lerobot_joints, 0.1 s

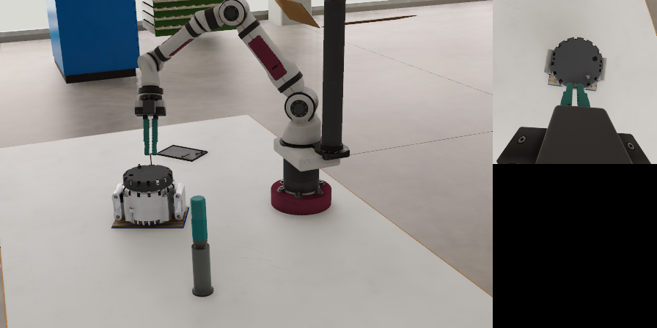R joints 34 30 96 8 73 -140, 389 -135 930, 16 40 -90, 94 -35 2, 8. Camera 748 1583 1561, -32 -87 -36, -93 36 -2
{"j1.pos": 33.7, "j2.pos": 30.5, "j3.pos": 96.5, "j4.pos": 8.4, "j5.pos": 72.9, "j6.pos": -139.7, "grip.pos": 10}

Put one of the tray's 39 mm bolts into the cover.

{"j1.pos": 33.6, "j2.pos": 30.8, "j3.pos": 96.7, "j4.pos": 8.7, "j5.pos": 72.1, "j6.pos": -139.8, "grip.pos": 0}
